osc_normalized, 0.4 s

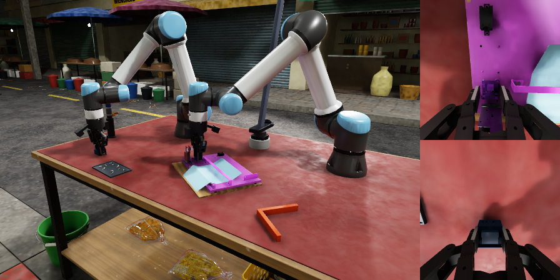R 542 -544 34, -5 -3 -100, -6 -100 3, 36. L 361 -110 49, -3 -4 -100, 51 86 -5, 36. Camera 1262 600 482, -77 -55 -31, -58 81 0

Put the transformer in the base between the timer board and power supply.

[-0.006, 0.014, 0.109, 0.010, -0.008, 0.028, 0.38, -0.004, 0.006, 0.139, 0.000, 0.000, 0.000, 0.16]
